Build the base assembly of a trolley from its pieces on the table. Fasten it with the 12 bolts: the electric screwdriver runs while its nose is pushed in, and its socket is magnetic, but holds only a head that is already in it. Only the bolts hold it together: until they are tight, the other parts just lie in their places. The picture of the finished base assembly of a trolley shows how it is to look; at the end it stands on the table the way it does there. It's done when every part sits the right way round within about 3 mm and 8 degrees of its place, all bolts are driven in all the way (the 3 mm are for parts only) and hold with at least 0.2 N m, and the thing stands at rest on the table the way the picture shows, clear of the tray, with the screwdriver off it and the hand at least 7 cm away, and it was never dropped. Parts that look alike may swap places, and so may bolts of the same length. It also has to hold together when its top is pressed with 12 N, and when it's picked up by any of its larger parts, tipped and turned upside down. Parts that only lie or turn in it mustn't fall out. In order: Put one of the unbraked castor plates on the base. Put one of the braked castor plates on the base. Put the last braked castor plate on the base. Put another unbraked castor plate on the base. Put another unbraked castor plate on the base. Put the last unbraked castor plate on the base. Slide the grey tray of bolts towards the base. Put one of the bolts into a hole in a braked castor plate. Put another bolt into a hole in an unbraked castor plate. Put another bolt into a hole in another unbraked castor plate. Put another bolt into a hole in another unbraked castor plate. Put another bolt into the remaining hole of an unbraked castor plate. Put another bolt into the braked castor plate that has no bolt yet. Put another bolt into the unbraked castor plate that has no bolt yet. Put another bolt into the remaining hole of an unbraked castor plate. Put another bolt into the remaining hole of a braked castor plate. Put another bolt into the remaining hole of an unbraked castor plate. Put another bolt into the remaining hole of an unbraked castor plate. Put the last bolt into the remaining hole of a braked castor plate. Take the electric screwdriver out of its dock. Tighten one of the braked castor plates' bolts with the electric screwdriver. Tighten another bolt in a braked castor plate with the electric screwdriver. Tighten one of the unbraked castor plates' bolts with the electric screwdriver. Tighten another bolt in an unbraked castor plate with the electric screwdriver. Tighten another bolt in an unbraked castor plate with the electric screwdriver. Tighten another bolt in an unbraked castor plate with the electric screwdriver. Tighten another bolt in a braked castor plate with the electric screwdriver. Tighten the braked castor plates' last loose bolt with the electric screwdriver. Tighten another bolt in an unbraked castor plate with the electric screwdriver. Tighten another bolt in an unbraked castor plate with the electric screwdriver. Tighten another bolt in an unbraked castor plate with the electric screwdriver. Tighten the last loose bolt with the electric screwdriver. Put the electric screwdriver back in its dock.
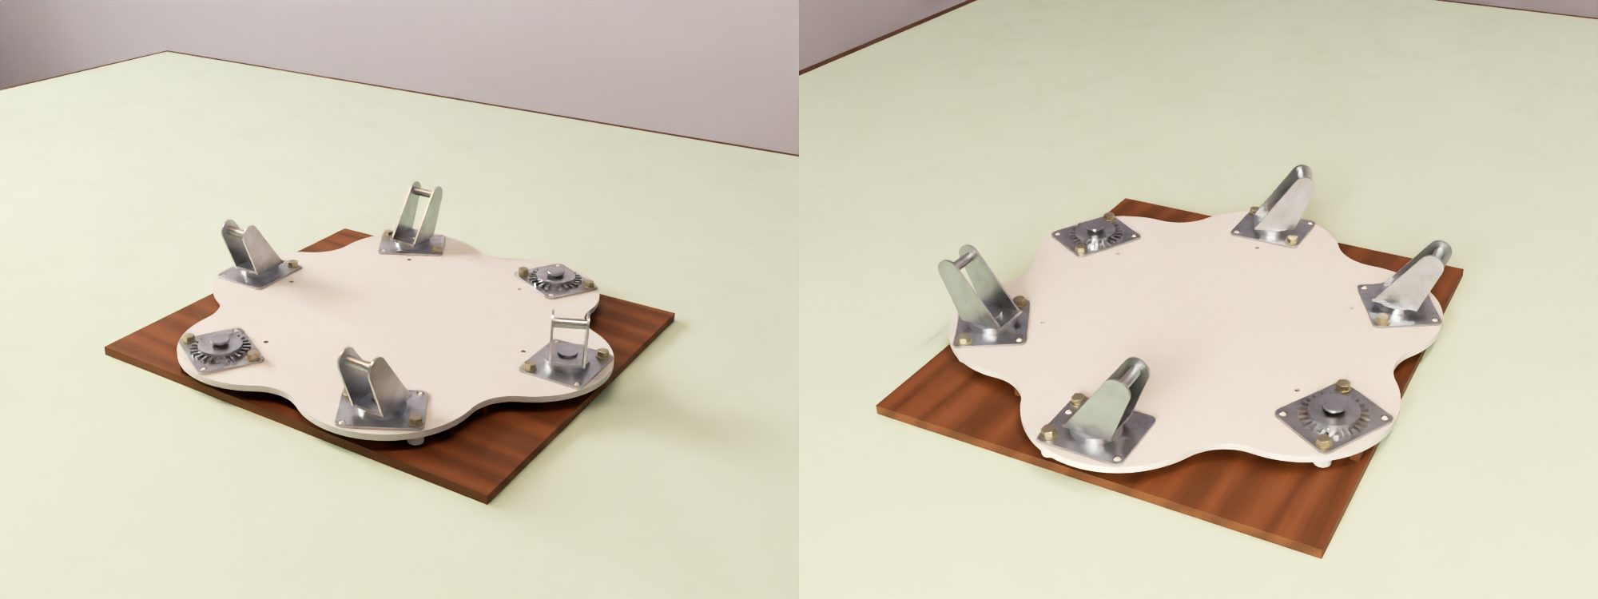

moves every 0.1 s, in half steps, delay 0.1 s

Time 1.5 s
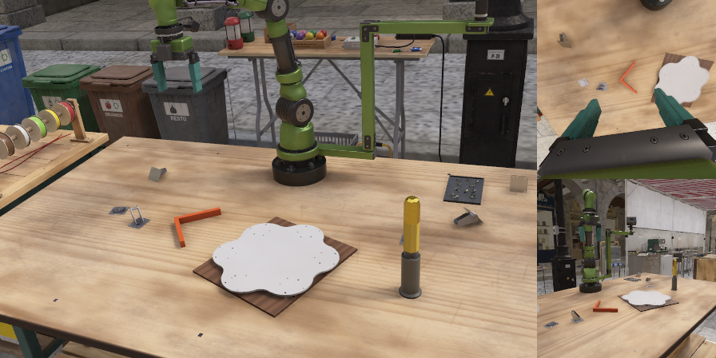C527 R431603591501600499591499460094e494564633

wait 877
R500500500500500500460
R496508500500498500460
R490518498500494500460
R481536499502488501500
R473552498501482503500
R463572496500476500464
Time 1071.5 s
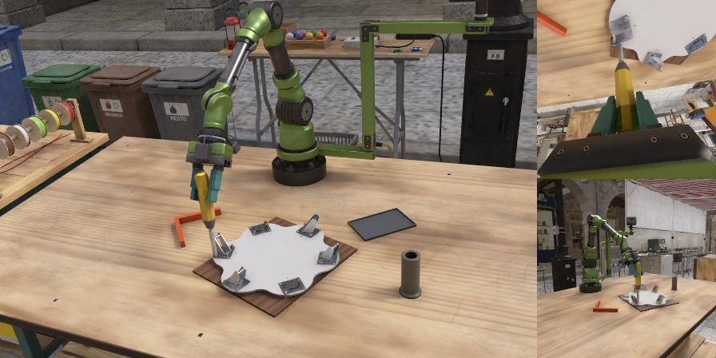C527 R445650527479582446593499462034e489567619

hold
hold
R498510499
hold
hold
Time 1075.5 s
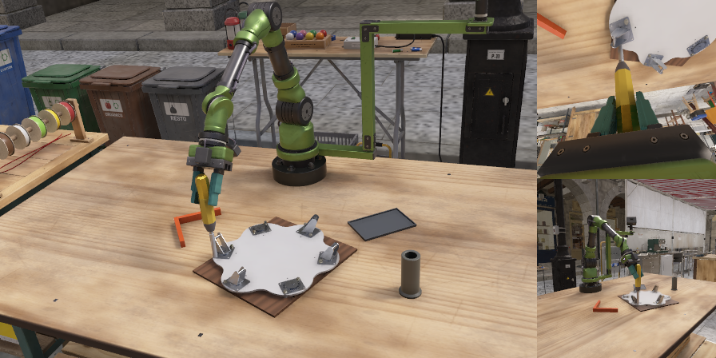C527 R445652527478582447592500462034e489568618

hold
hold
hold
hold
hold
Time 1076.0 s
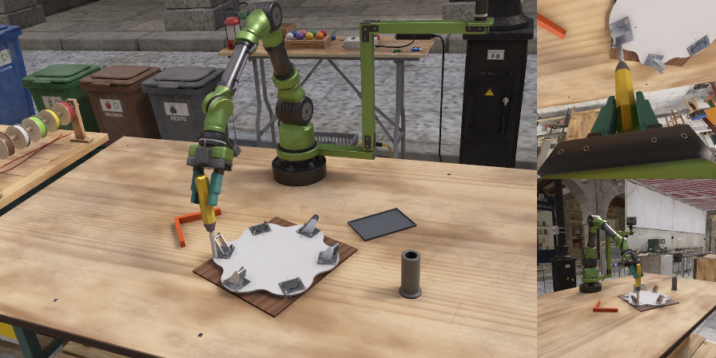C527 R445652527478582447592500462034e489568618

hold
hold
hold
hold
hold
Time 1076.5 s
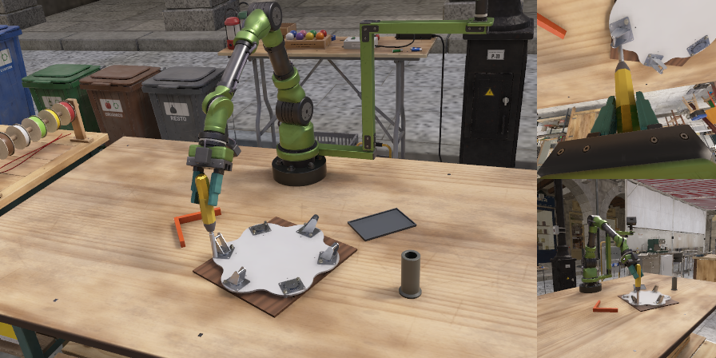C527 R445652527478582447592500462034e489568618

hold
hold
hold
hold
hold
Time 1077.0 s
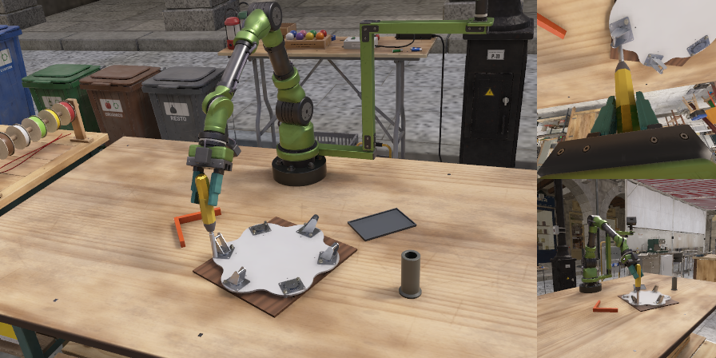C527 R445652527478582447592500462034e489568618

hold
hold
hold
hold
hold
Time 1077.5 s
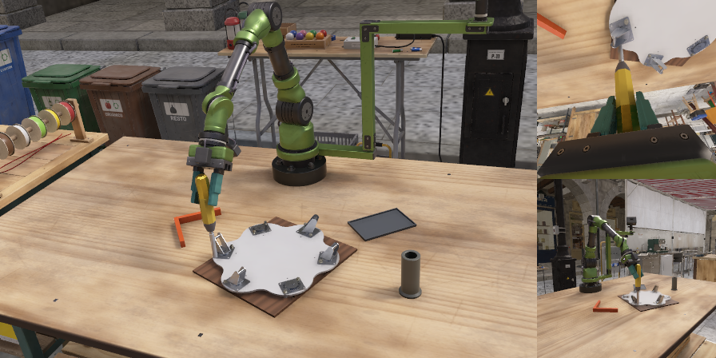C527 R445652527478582447592500462034e489568618

hold
hold
hold
hold
hold
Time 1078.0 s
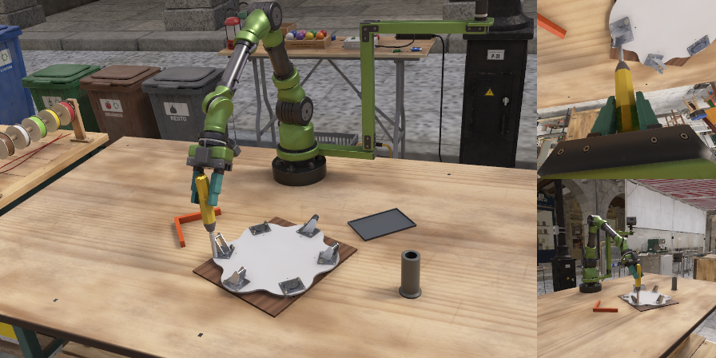C527 R445652527478582447592500462034e489568618

hold
hold
hold
hold
hold
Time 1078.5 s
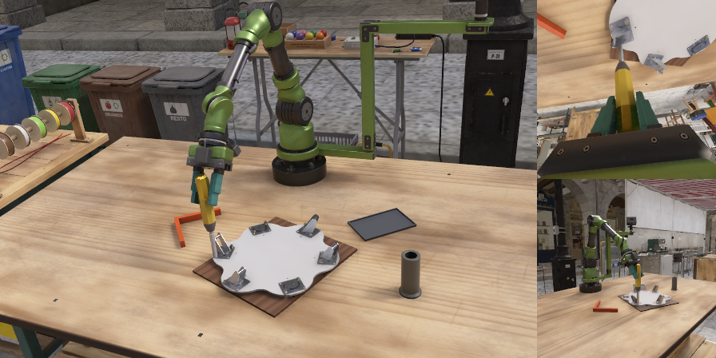C527 R445652527478582447592500462034e489568618

hold
hold
hold
hold
hold
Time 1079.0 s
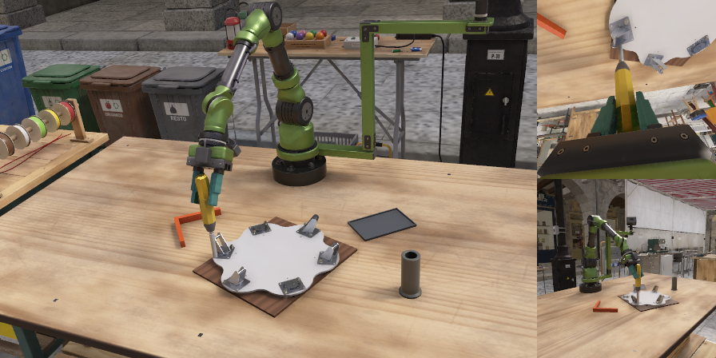C527 R445652527478582447592500462034e489568618

hold
hold
hold
hold
hold
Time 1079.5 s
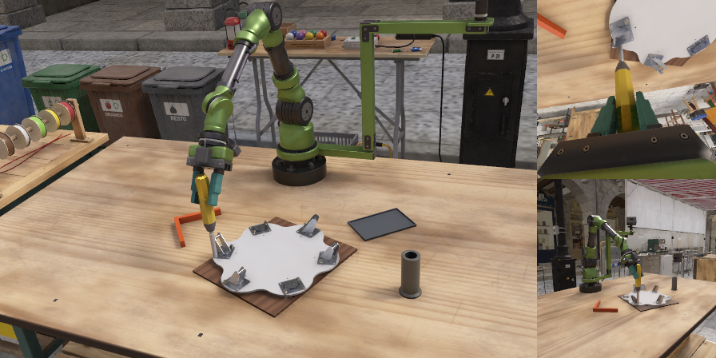C527 R445652527478582447592500462034e489568618

hold
hold
hold
hold
hold
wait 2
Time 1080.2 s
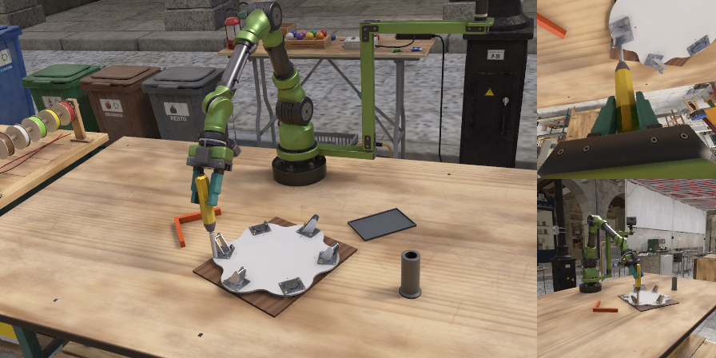C527 R445652527478582447592500462034e489568618

hold
hold
hold
hold
hold
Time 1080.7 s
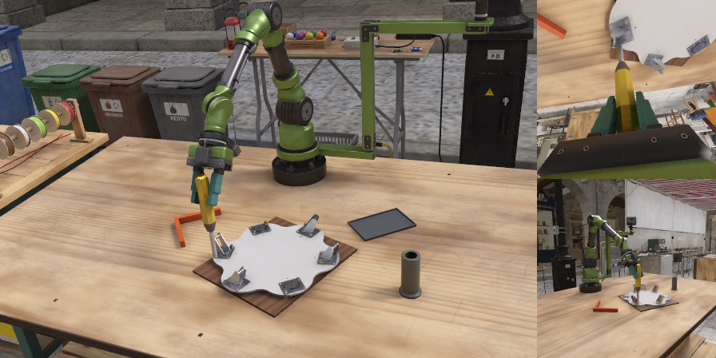C527 R445652527478582447592500462034e489568618

hold
hold
hold
hold
hold
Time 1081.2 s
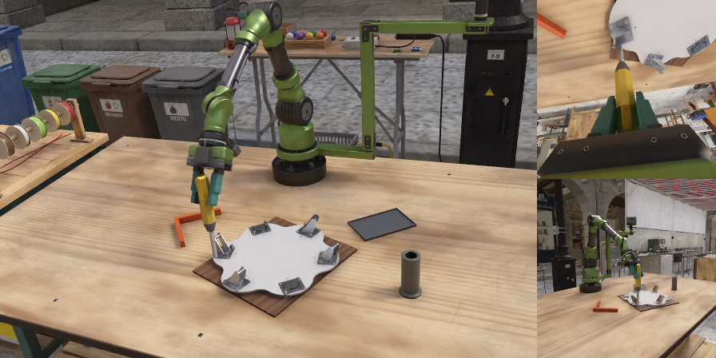C527 R445652527478582447592500462034e489568618

hold
hold
hold
hold
hold
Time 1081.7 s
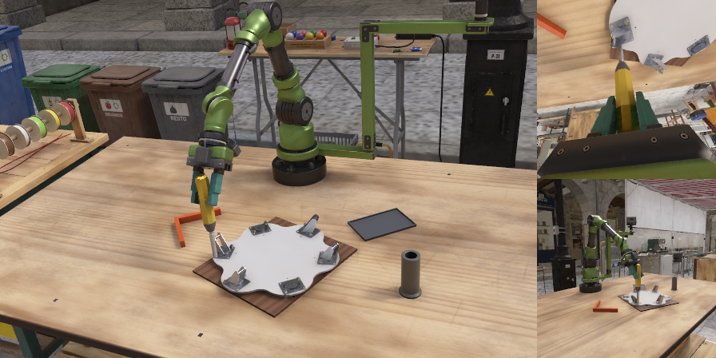C527 R445652527478582447592500462034e489568618

hold
hold
hold
hold
hold
hold
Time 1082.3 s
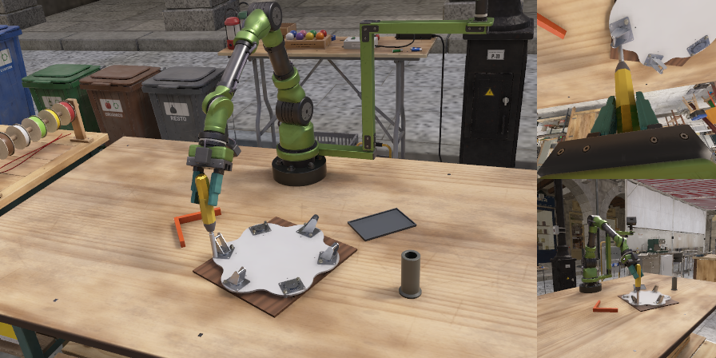C527 R445652527478582447592500462034e489568618

hold
hold
hold
hold
hold
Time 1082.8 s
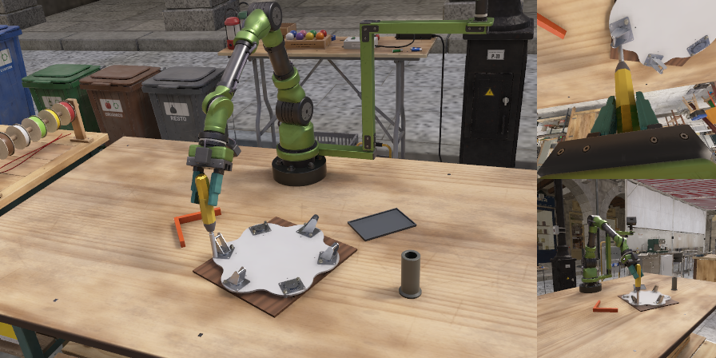C527 R445652527478582447592500462034e489568618

hold
hold
hold
hold
hold
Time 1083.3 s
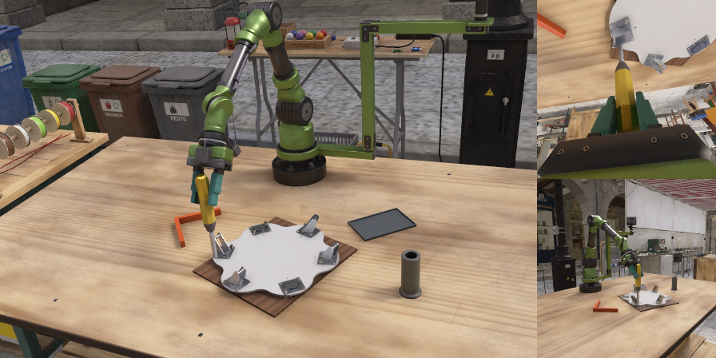C527 R445652527478582447592500462034e489568618

hold
hold
R499506502
R499502502
R499492502
R500482500
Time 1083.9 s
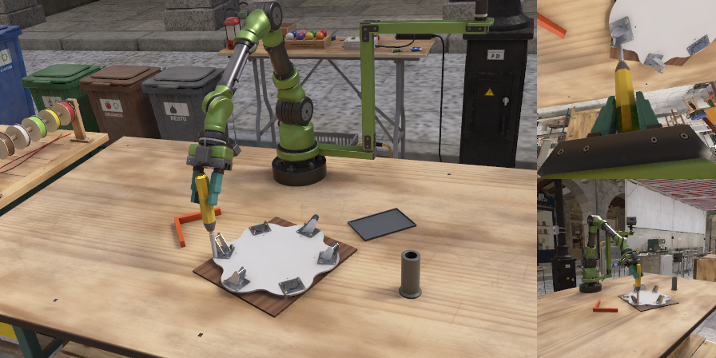C527 R445651527478582447592500462034e489568619

R498462499
R497440501
R505440504
R512444509
R523458518500498500500
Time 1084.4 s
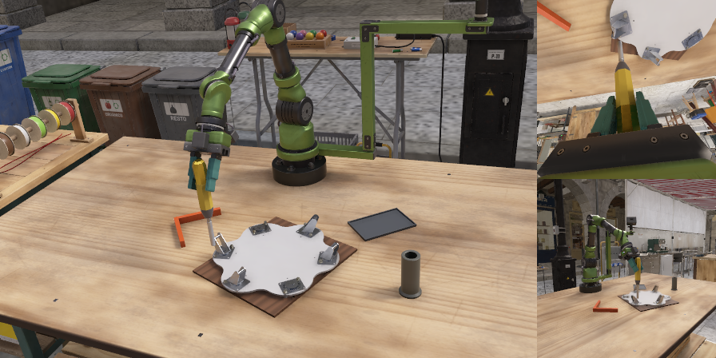C527 R445640528478582447592500462034e493566623

R533476526498496499500
R537494527
R533508526499498502500
R525524518
R514536514500498500500
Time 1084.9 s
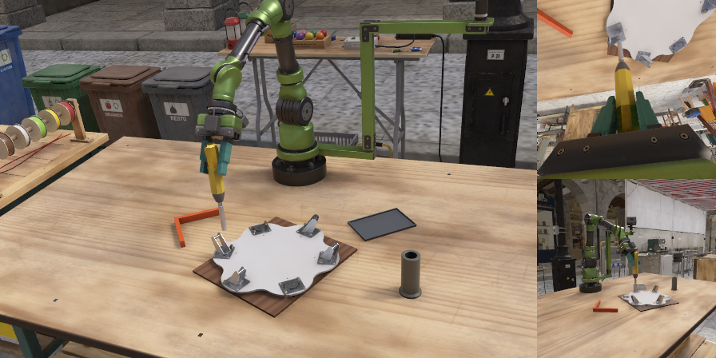C527 R454637534479581446593500464034e499564631

R504538506
R499536504
R499526502
R499514502
R500506500
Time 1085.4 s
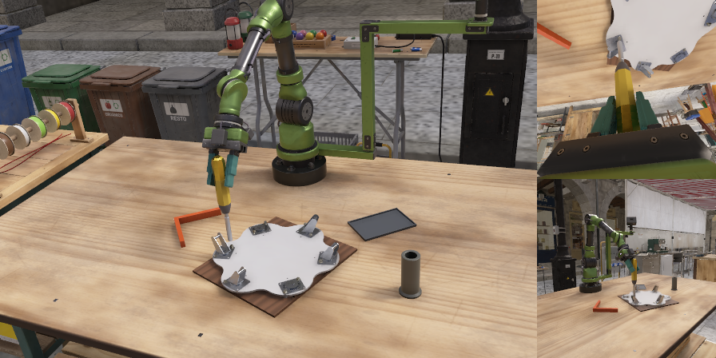C527 R454646535479581446593500465034e497564629

R500502500
hold
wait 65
R500500500
R500506500
R502510501
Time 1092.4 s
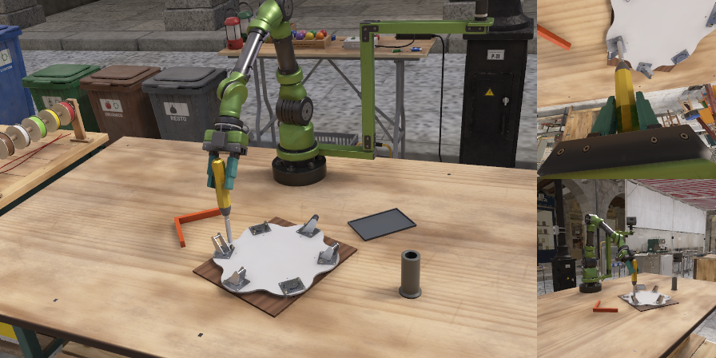C527 R454647535479581446593500464034e497564628

R502510501
R500510500
R500510500
R500510500
R500506500
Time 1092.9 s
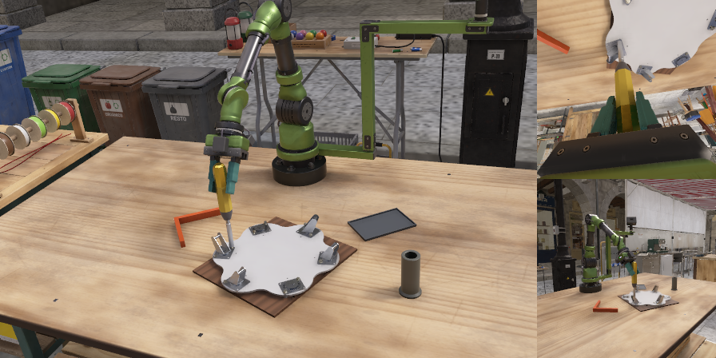C527 R455650535480582446593500464034e496565627

R499508502
hold
R499506502
R499508502
hold
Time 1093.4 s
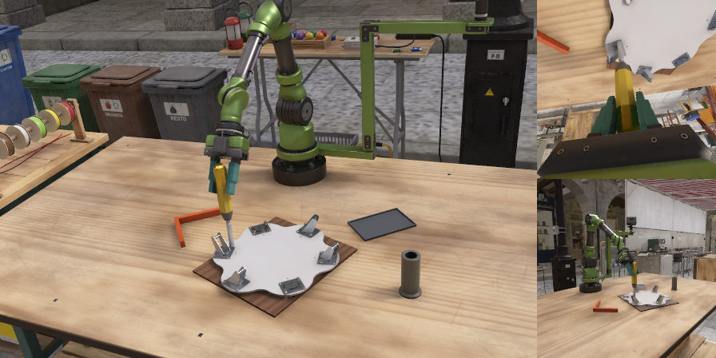C527 R455650535480582446593500465034e496565627

R499508502
R499508502
hold
R499508502
hold
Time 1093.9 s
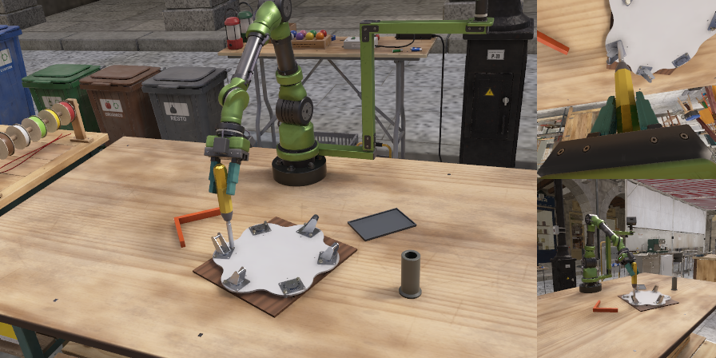C527 R455651535480581446593500465034e496565627

hold
R500508500
hold
R498508499
R497508501
